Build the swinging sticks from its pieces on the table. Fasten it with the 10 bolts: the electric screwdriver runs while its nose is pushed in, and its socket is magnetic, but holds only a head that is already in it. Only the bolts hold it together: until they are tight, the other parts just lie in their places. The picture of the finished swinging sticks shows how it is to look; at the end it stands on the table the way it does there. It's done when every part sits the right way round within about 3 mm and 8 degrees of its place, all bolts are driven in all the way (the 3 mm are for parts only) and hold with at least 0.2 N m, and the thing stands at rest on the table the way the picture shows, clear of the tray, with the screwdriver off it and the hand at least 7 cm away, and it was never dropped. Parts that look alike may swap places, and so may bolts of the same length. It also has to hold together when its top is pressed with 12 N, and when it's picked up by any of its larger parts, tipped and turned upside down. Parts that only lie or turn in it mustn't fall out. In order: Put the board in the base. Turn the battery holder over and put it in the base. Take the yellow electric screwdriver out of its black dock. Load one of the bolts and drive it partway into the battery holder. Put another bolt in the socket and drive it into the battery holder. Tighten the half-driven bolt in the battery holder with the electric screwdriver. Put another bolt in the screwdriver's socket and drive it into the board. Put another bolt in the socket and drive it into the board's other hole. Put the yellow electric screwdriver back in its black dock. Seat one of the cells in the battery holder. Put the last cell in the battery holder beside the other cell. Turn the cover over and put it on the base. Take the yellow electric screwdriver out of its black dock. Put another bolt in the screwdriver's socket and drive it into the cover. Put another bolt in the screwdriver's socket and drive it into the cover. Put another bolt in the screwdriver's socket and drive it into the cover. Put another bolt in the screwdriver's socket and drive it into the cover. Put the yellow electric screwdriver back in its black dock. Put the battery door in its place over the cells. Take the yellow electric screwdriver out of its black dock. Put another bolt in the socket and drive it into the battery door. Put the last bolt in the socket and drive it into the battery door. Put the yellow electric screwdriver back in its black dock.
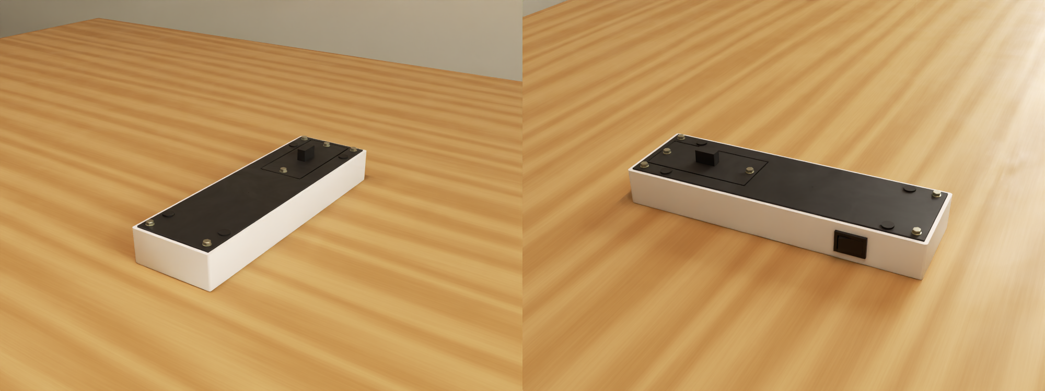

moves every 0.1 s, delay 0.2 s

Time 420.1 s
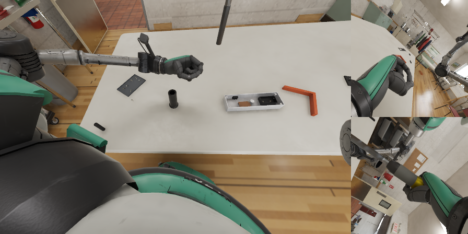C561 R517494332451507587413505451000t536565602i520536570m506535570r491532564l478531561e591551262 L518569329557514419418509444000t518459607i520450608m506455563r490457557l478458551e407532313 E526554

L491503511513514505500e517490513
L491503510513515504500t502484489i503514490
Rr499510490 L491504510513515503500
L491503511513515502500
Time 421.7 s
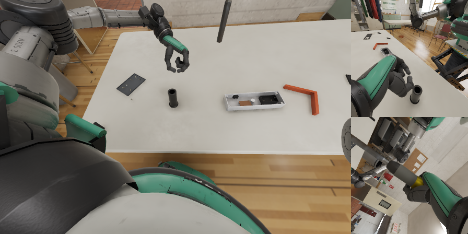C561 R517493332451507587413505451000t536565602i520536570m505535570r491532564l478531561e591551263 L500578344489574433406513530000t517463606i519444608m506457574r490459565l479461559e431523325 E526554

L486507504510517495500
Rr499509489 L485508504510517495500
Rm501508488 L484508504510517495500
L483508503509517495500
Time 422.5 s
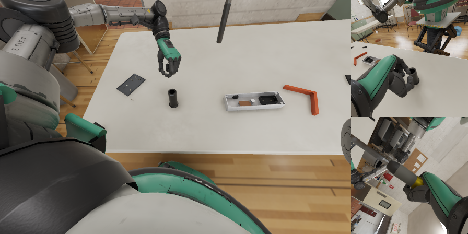C561 R517493332451507587413505451000t535565602i520536570m506535570r491531564l478531561e591551263 L486585349477591466435511575000t518464607i519442608m506456574r490460566l479461559e433523326 E526554

Rm500508488 L481509502506518493500
Rt498508495 L481509501505518493500
L480509501505518494500
L480510500504518494500
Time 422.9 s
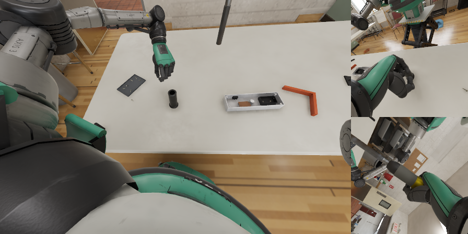C561 R517494332451507587413505451000t535565602i520536570m506535570r491531564l478531561e591551262 L479590351479596480456509589002t517465607i519441608m506456574r490460566l479461559e431523325 E526554

L479511499503518494500
Rm499508488 L479512499502519494500
L478513499502519494500
Rr499510490 L478513498502519494500
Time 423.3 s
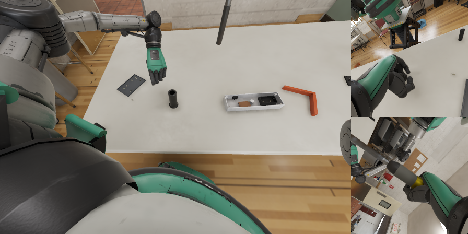C561 R517494332451507587413505451000t535565602i520536570m506535570r491531564l478531561e591551263 L471595352484598490481507598002t517465607i519441608m506456574r490460566l479461559e426524324 E526554

L477514497501518494500
L477515497501518495500
L477517497500519496500
L477517497500519496500
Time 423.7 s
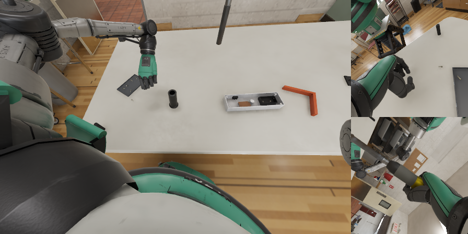C561 R517494332451507587413505451000t535565602i520536570m505535570r491532564l478531561e591551262 L462601351491599495508506600002t517465607i519441608m506456574r490460566l479461559e421525322 E526554

L476517496500519497500
Rm500508487 L476516495500519497500
Ri502507485 L476516494500519498500
L475516494500519498500e489499494
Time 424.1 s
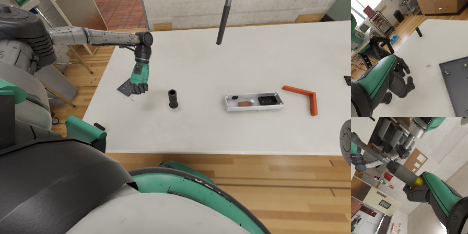C561 R517494332451507587413505451000t535565602i520536570m505535570r491532564l478531561e591551262 L453608350495600497534505594002t517465607i519441608m506456574r490460566l479461559e417527320 E526554

L476515494500518498500
L478514494500517499500
L483510495500514500500
L488508496500509500500
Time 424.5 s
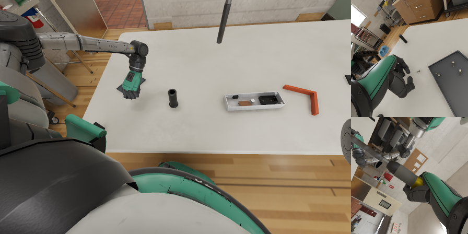C561 R517493332451507587413505451000t535565602i520536570m505535569r491532564l478531561e591551263 L443614348498600497557503582002t517465607i519441608m506456574r490460566l479461559e412526317 E526554

L493504497500505500500
Rm501508488
L499500499
hold
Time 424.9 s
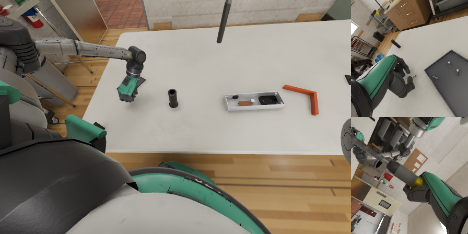C561 R517493332451507587413505451000t535565602i520536570m505535569r491532564l478531561e591551263 L438617347498600497567503574002t517465607i519441608m506456574r490460566l479461559e409527315 E526554

Rm500508488
L500499500
hold
Ri502507486
hold
Rl500509488
L500500500
L500503500500499500500
L500506500
L499509500500498500500
L499510500500497500500
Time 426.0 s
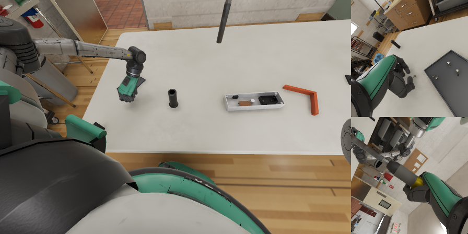C561 R517493332451507587413505451000t536565602i520536570m506535569r491532564l478531560e591551263 L438617347498600497567503575002t517465607i519441608m506456574r490460566l479461559e409527315 E526554

L500509499
Rm499508488l500509489 L501505499
L500502500
hold
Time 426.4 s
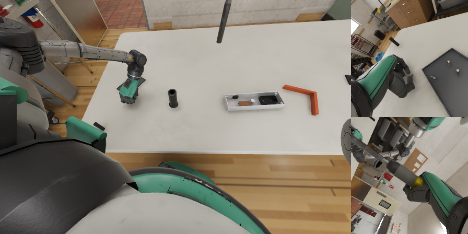C561 R517493332451507587413505451000t536565602i520536570m506535569r491532564l478531560e591551263 L438621347498600497564504577002t517465607i519441608m506456574r490460566l479461559e411528316 E526554

hold
Rm500508488
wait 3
L500501500
L500502500
L500502499
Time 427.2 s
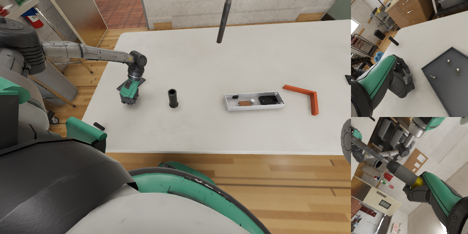C561 R517493332451507587413505451000t536565602i520536570m505535569r491532564l478531561e591551263 L438622347498600497564504577002t517465607i519441608m506456574r490460566l479461559e411529316 E526554

L500502499
hold
L500499500
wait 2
Ri501507486
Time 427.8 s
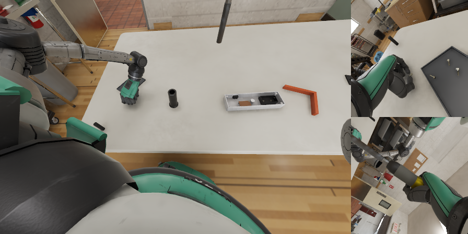C561 R517493332451507587413505451000t536565602i520536570m505535569r491532564l478531561e591551263 L438622347498600497564504577001t517465606i519441608m506456574r490460566l479461559e411529316 E526554

Rl499508489
hold
Rt499508495
hold
Rm501508489
hold
Lt500499500
L499500499t500495500i500505500
Rl500509490
Rm500508488 Li500505500
Li500505500
Rt498509495 Lt500498500
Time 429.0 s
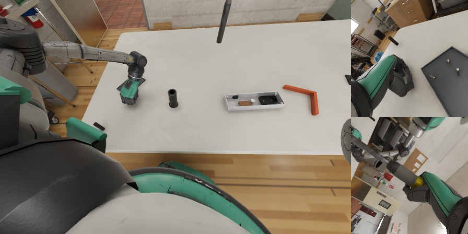C561 R517493332451507587413505451000t536565602i520536570m506535570r491532564l478531561e591551263 L438622347498600497564504577000t517461606i519444608m506456574r490460566l479461559e411529316 E526554

Lt500497500i500501500
Lt500500499i500501499m500500499r500500499
Lm500500498r500500498l500500498
Lm500500497r500500497
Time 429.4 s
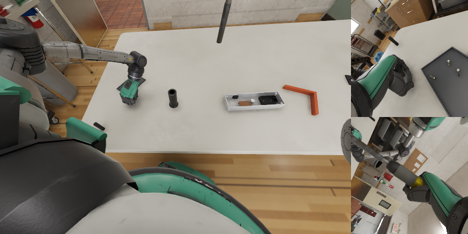C561 R517493332451507587413505451000t536565603i520536570m506535570r491532564l478531561e591551263 L438622347498600497564504577000t517460607i519447608m506456574r490460566l479461559e411529316 E526554

Rm499508488 Lt500499499i500502499
Ri502507485 L500499500l500500499
L500497500m500500499
L500494500
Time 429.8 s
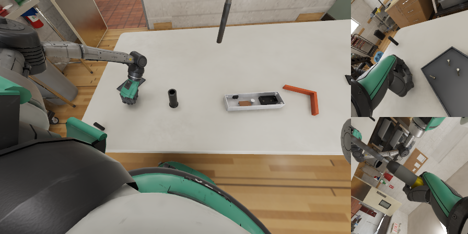C561 R517493332451507587413505451000t536565603i520536570m506535570r491532564l478531561e591551263 L438622347498600497564504577000t517461606i519447608m507456571r490460563l478461558e411529316 E526554

L500490500i500501500r500499499
Rt497509493m500508488 L500487500
Rr499509489l500508489 L500488500t501498500
L500492499
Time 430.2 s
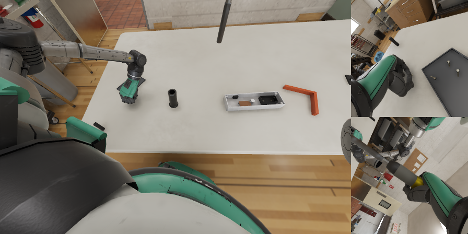C561 R517493332451507587413505451000t536565603i520536570m505535570r491532564l478531561e591551263 L438620347498600497564504577000t517461606i519447608m507456571r490460563l478461557e410528315 E526554

L500496499
L500498500
Lt500499499
Rt498508495
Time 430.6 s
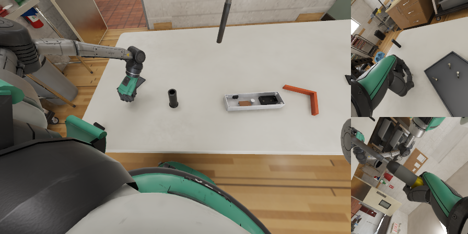C561 R517493332451507587413505451000t535566601i520536570m505535569r491532564l478531561e591551263 L438617347498600497564504577000t518460606i519447608m507456571r490459562l478461557e409527315 E526554

hold
hold
hold
hold
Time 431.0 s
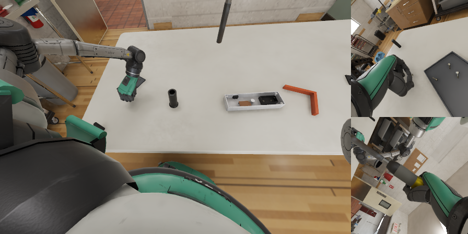C561 R517493332451507587413505451000t535566602i520536570m505535569r491532564l478531561e591551263 L438617347498600497564504577000t518460606i519447608m507456571r490459562l478461557e409527315 E526554

Ri502507486m501508488
hold
Rt498507495
hold
Rm500508488
Rr500510490
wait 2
Li500502499
hold
Rt498507496
hold
Rr499509490
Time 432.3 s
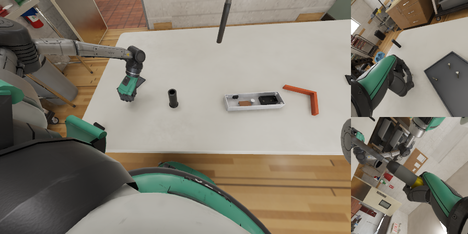C561 R517493332451507587413505451000t536565602i520536570m505535569r491532564l478531561e591551263 L438617347498600497564504577000t518461606i519448608m507456570r490459562l478461557e409527315 E526554

Rm499508488
hold
hold
hold
Rm500508488
hold
hold
Rt499508495
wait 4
Rr499509490 Lt500499500
hold
hold
Rt498508495
hold
hold
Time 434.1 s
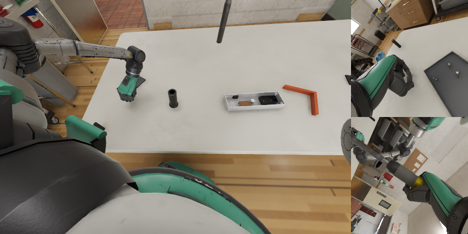C561 R517493332451507587413505451000t536565602i520536570m505535569r491532564l478531561e591551263 L438617347498600497564504577000t518461607i519448608m507456570r490459562l478461557e409527315 E526554

hold
Rl500509490
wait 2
Rt497508495m501508488 L500499499
L501496499
Ri501507486 L503493498499499499500
Rm500508488 L508489493498497497500
L514486487497494496500
L523485481496490494500
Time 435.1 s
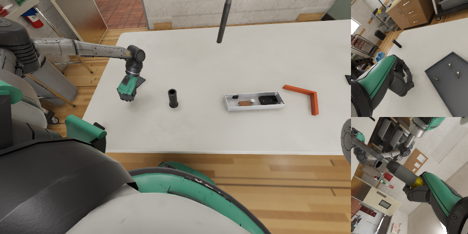C561 R517493332451507587413505451000t536565602i520536570m506535570r491532564l478531561e591551263 L438616347498600497564504577000t518461607i519448608m507456570r490459562l478461557e409527314 E526554

L529486477495487492500
L533487474494485490500
L534488473493484490500
R500499499 L534488472491483491500
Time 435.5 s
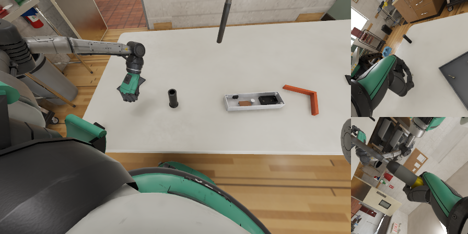C561 R517493332451507587413505451000t535565602i520536570m506535570r491532564l478531561e591551263 L447610339507599492554503584000t518461607i519448608m507456570r490459562l478461557e406526313 E526554

L534488473491483492500e497499498
L533488475490484493500
L532488476490484493500
L530488477489484494500
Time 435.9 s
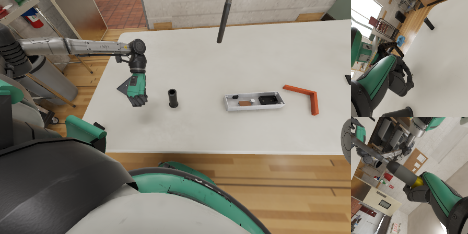C561 R517493332451507587413505451000t535565602i520536570m506535570r491532564l478531561e591551263 L461605328521597485535507594000t518461607i519448608m507456570r490459562l478461557e404526311 E526554

Rt499508495 L528489478489483495500
L528489480488484495500
L528490482488484496500
Rt498508495m499508488 L527490483487485497500
